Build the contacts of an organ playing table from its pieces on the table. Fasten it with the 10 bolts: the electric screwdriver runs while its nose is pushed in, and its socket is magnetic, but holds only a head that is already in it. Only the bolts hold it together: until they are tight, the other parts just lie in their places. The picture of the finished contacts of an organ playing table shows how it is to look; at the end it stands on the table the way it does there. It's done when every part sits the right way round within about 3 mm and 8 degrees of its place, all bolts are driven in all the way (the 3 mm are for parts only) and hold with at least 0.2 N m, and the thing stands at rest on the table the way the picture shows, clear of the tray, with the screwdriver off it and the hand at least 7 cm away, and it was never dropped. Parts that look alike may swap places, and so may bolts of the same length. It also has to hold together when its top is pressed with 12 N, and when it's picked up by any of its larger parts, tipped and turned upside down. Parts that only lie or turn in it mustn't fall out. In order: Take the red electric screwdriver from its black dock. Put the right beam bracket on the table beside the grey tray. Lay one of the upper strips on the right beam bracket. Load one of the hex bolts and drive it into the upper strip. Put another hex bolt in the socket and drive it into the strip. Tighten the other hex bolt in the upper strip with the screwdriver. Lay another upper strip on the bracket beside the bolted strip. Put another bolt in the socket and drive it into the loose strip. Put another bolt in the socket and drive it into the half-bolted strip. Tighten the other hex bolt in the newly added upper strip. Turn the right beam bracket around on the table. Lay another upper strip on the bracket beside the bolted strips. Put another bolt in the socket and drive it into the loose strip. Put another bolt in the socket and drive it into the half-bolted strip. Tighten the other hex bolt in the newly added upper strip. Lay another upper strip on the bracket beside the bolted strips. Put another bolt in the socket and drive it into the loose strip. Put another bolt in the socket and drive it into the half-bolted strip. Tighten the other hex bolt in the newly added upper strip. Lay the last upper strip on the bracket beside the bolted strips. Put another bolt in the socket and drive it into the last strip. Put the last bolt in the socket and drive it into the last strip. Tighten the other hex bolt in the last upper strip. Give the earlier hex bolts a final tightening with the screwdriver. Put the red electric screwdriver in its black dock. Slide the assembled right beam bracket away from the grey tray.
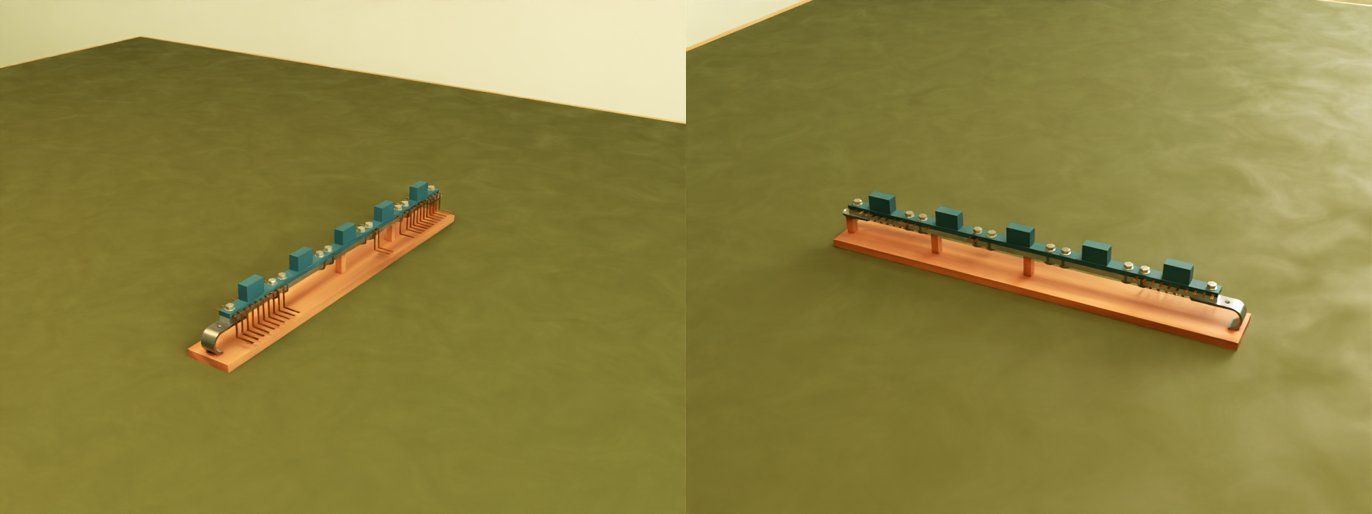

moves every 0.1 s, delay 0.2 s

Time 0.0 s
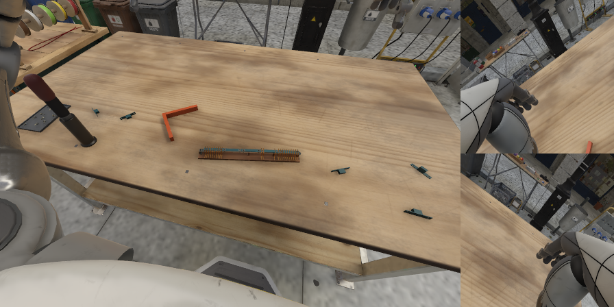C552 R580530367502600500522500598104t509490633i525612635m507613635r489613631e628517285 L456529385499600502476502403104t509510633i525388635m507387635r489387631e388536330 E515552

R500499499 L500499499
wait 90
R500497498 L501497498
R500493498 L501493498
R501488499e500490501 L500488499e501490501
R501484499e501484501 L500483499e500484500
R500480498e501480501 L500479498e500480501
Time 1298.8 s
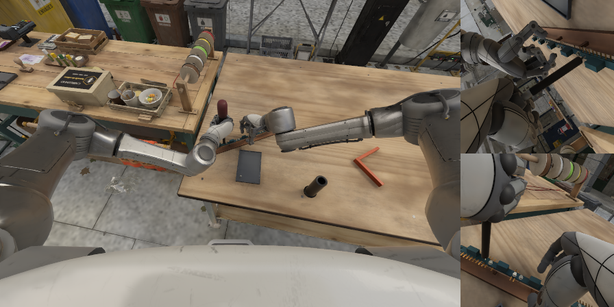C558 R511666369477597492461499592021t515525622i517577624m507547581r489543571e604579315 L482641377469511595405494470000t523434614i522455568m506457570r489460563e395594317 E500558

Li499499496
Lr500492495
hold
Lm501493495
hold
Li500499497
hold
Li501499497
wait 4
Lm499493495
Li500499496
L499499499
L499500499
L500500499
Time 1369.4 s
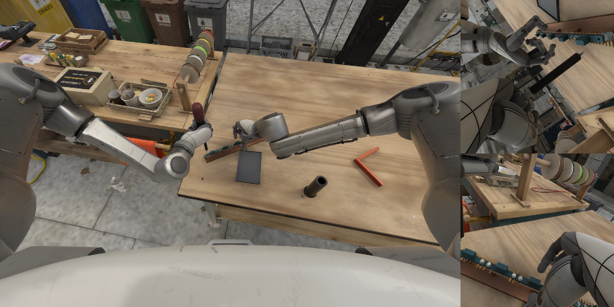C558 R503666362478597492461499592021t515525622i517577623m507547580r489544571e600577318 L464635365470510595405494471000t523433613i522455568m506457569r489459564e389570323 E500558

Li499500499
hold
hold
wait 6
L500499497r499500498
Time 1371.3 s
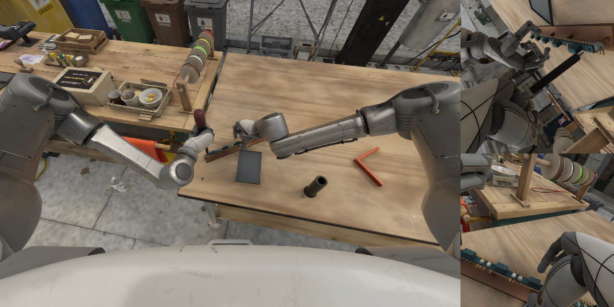C558 R503666362478597492461499592021t515525622i517577623m507547580r489544571e600577318 L464638363466507594406492467000t523432613i523455568m506457569r489460563e391576323 E500558

L500499499
hold
hold
hold
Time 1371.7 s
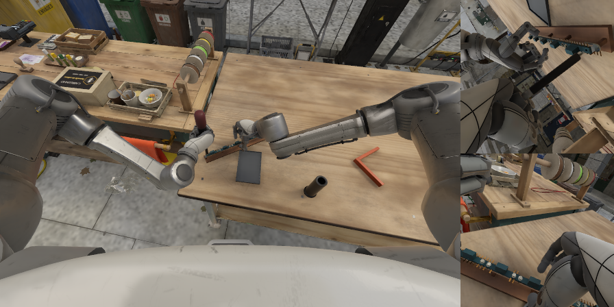C558 R503666362478597492461499592021t515525622i517577623m507547580r489544571e600577318 L464638363466507594406491466000t523433613i522455568m506456569r489459563e392576322 E500558

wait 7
Lm499499499
Lr500499499
hold
Lm500499499
hold
hold
hold
hold
hold
hold
Lm501498500
hold
hold
hold
hold
hold
Lm499499499
hold
hold
hold
Li500499500r499500499
Lm500498500
hold
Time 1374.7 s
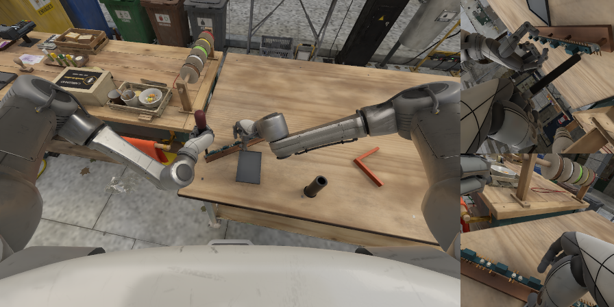C558 R503666362478597492461499592021t515525622i517577623m507547580r489544571e600577318 L464638363466507594406491466000t523433613i522455568m506457569r489459563e392576322 E500558

hold
Lr500499499
Li500501500
Lr501499499
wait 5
Li499501499m500499499
hold
hold
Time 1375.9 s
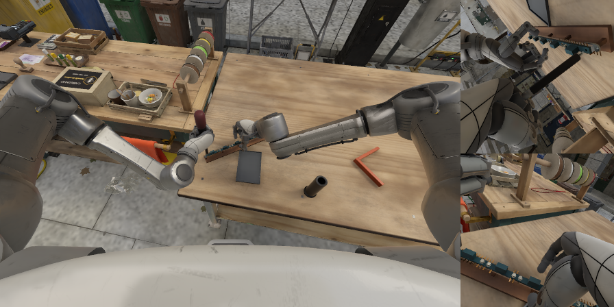C558 R503666362478597492461499592021t515525622i517577623m507547580r489544571e600577318 L464638363466507594406491466000t523432613i522455569m506456569r490459563e392576322 E500558

hold
hold
Li500500499r499499499
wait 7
Lm500498500r500499499
hold
hold
Lr501499499
hold
hold
hold
hold
hold
Li500501500r499500499
hold
hold
hold
hold
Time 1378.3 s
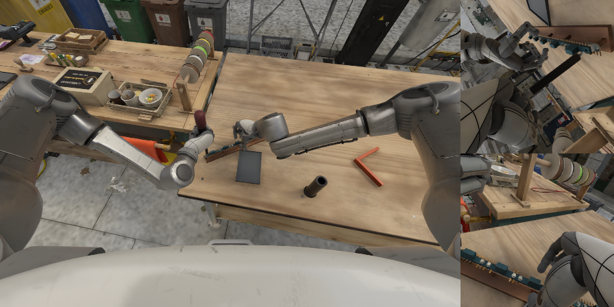C558 R503666362478597492461499592021t515525622i517577623m507547580r489544571e600577318 L464638363466507594406491466000t523433613i522455568m506457569r489460563e392576322 E500558

Lr500499500
Lm500499499
hold
Li500500499
Lr500499499
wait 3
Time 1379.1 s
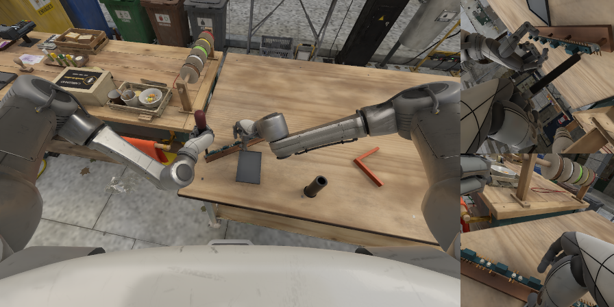C558 R503666362478597492461499592021t515525622i517577623m507547580r489544571e600577318 L464638363466507594406491466000t523433613i522455568m506457569r489459563e392576322 E500558

L500499498500499500500
hold
L500500498
L500500498
L500500498
L500500499
